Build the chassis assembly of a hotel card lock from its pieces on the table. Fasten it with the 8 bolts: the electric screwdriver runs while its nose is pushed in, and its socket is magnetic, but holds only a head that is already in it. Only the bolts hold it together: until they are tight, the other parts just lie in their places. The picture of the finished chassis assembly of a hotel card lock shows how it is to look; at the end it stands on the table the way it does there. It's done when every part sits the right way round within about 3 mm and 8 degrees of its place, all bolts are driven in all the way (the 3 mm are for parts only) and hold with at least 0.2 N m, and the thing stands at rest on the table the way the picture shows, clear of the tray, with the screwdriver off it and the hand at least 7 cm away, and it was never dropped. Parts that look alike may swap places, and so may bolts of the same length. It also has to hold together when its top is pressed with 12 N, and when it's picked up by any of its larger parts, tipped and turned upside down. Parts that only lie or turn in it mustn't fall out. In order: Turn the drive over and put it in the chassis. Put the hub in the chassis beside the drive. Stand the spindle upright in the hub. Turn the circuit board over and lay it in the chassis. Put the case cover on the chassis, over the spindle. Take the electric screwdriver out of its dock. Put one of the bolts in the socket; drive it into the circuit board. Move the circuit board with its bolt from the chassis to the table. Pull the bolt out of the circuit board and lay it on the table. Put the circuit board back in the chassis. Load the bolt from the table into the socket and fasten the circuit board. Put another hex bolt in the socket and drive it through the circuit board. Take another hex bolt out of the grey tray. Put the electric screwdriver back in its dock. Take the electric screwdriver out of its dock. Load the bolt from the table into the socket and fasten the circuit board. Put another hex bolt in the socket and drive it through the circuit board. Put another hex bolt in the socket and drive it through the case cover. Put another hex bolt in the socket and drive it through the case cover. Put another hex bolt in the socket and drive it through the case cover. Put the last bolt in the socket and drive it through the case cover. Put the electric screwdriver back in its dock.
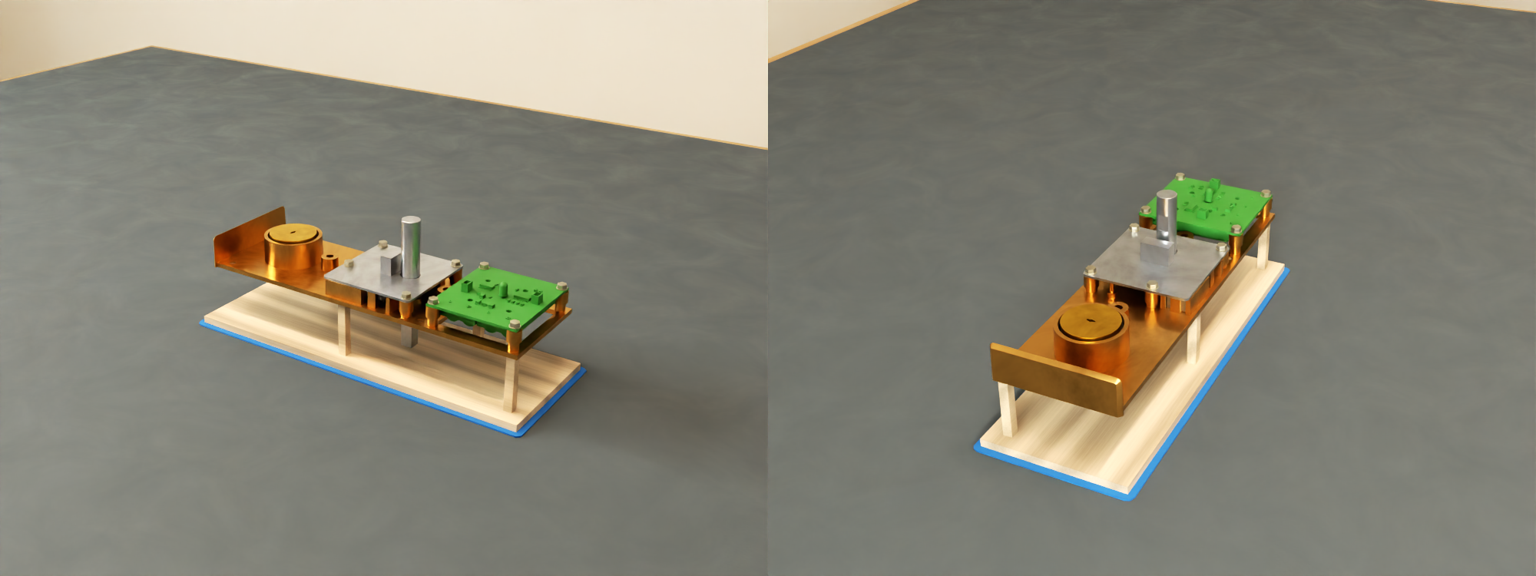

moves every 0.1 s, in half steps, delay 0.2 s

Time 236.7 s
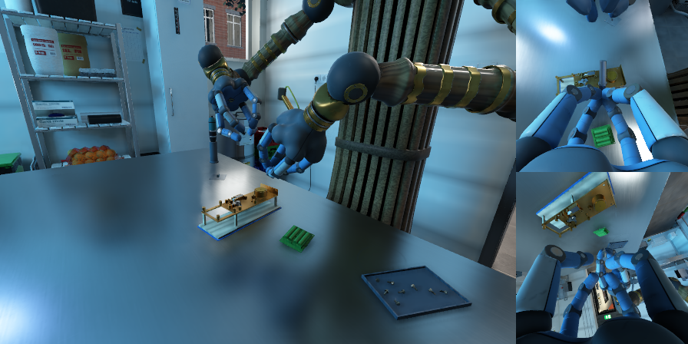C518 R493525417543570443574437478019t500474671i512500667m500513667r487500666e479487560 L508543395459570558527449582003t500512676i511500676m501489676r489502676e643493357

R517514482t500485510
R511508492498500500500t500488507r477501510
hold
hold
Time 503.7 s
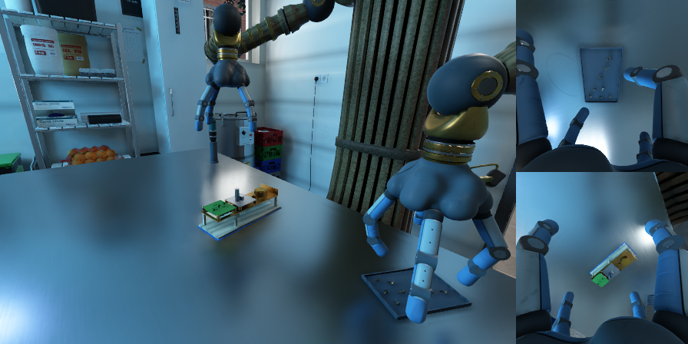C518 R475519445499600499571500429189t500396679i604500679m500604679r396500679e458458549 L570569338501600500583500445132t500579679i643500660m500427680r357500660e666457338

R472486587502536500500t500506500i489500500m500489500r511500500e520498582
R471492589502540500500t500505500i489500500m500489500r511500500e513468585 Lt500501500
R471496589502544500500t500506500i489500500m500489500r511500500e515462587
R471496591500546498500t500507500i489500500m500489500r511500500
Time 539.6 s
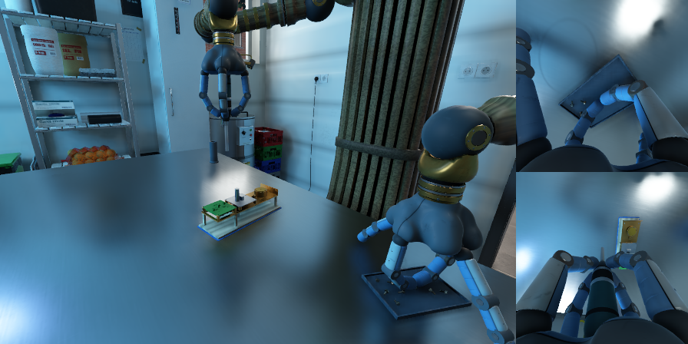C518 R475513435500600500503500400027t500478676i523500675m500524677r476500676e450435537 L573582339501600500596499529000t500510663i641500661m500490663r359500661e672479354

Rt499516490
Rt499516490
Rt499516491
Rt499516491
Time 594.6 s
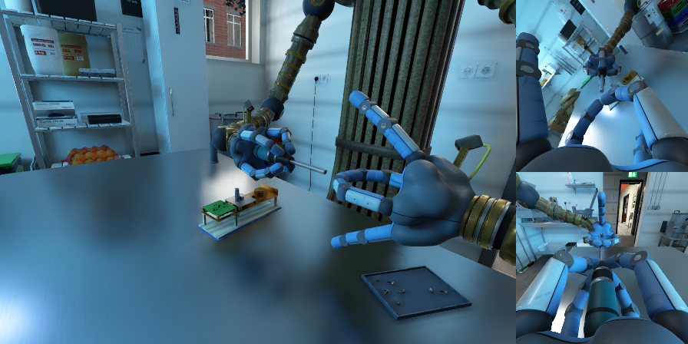C518 R515535383560500420443570457027t500478676i523501675m500524676r476501676e516517533 L538534352441500581581500559000t500509662i634500667m500490663r364500666e652493359

Rt497515491r538506472 L479500527t500490492i492500505r503500502
Rt497515491 L484500521i492500505r502500501
Rt497515491 L489498516i492500504r500500499
Rt497515491m497458466r539506471 L492498514i493500503r499500499e495498497
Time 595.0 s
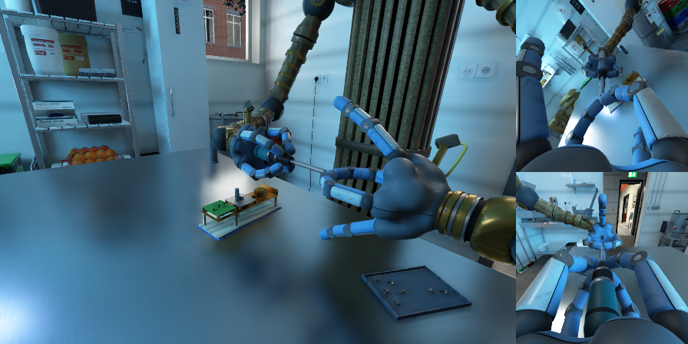C518 R515535383560500420443570457027t500478676i523501675m500524676r476501676e516517533 L533534356441500581581500559000t500508662i625500672m500490663r372500672e651495361

Rt497515491 L492498514i495500503
Rt497515491m497459467 L493498516i496500502
Rt497515491r538505472 L491498518
Rt497515491 L491498518r495500497
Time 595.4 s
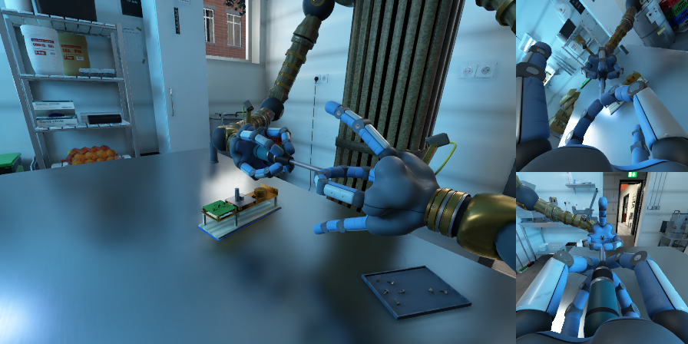C518 R514535383560500420443570457027t500478676i523501675m500524676r477501676e516517533 L532534358441500581581500559000t500508662i618500676m500490662r376500674e651495361

Rt497515491r539505471 L493498518i499500500
Rt497515491 L496498513
Rt497515491m497457465r537506473 L498498509
Rt497515491m497459468r537505473 L502498502m500514490
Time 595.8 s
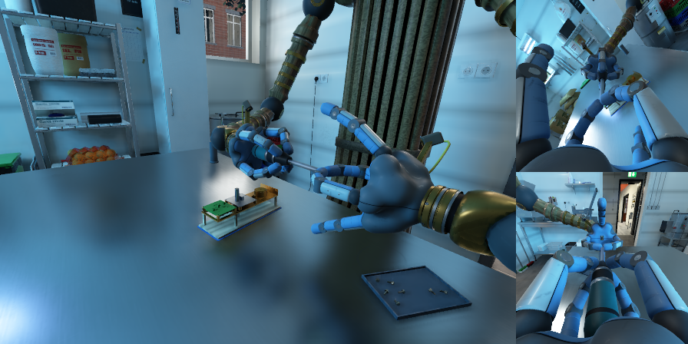C518 R514535383560501420443570458027t500478676i523501675m500524676r476501676e516517533 L531534359441500581581500559000t500507661i616500677m500492661r372500672e651495361

Rt497515491r538505472 L508500498
Rt497515491 L506500499
Rt497515491 L502500502
Rt497515491
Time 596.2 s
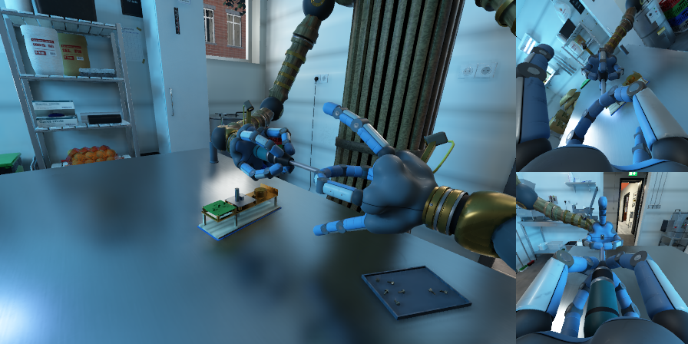C518 R515535383560501420443570458027t500478676i523501675m500524676r476501676e515517533 L532534358441500581581500559000t500507661i616500677m499492661r371500671e651495361

Rt497515491 Lm501514489
Rt497515491
Rt497515491
Rt497515491
Rt497515491
Rt497515491 Lm502514489
Rt497515491
Rt497515491
Rt497515491
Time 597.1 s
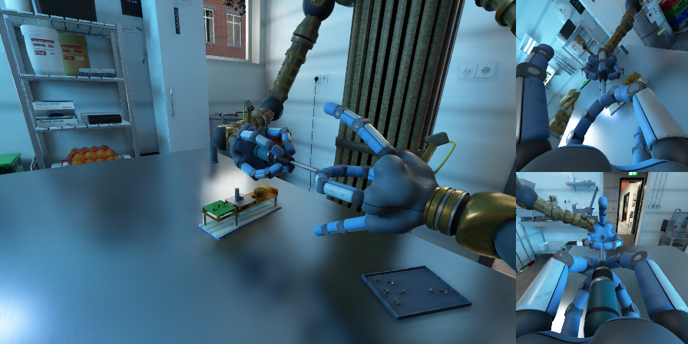C518 R515535383560501420443570458027t500478676i523501675m500524676r476501676e515517533 L532534358441500581581500559000t500507661i616500677m500492661r371500671e651495361

Rt497515491
Rt497515491
Rt497515491
Rt497515491
Rt497515491
Rt497515491
Rt497515491
Rt497516491
Rt497516491i477503487
Rt497515491
Rt497516491
Rt497516491
Rt497516491
Rt497516491
Rt497516491
Rt497516491
Rt497516490r538504472
Rt497516490
Rt497516490
Rt497516491r538504473
Rt497516491
Rt497516490
Rt497516490r538504472
Rt497516490
Rt497516490
Rt497516490
Rt497516490
Rt497516490
Rt497516490
Rt497516490i477503486 Lt500495497m501507495
Rt497516490 Lt500500501m500501500
Rt497516490 Lt500501500m500499500
Rt497516490 Lt500502500m500498500
Rt497516490 Lt500503499m499498499
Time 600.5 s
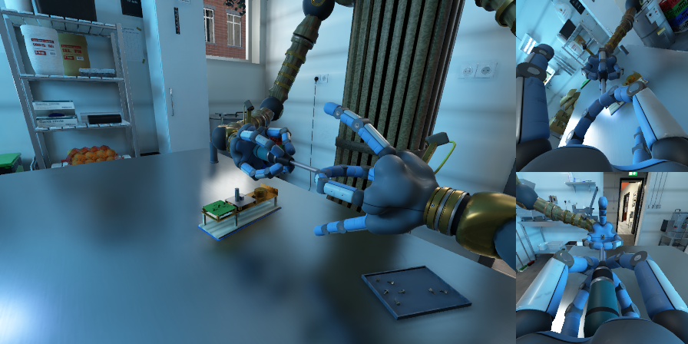C518 R514535383560501420443570458027t500478676i523501675m500524676r476501676e515517533 L532534358441500581581500559000t500507662i616500677m500492662r371500671e651495361

Rt497516490 Lt500503500m499497500
Rt497516490 Lt500508501i513500494m499492501r493500495
Rt497516490 Lt500509502i520500489m499491502
Rt497516490r539504471 Lt500508502i520500488r487500490
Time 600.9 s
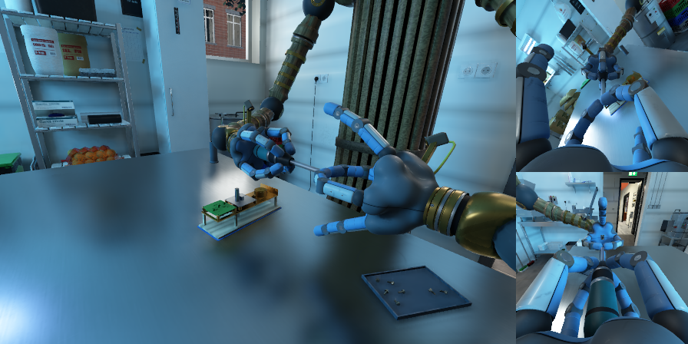C518 R515535383560501420443570458027t500478676i523501675m500524676r476501676e516517533 L532534358441500581581500559001t500510661i616500677m500490661r371500671e651495361

Rt497516490 Lt500502501i515500489m500498501r490500492
Rt497516490 L502498502t500499500i511500491r491500493
Rt497516490m498459467 L506498497i508500494r494500495
R499498504t497516490i477502486 L510498490i505500496
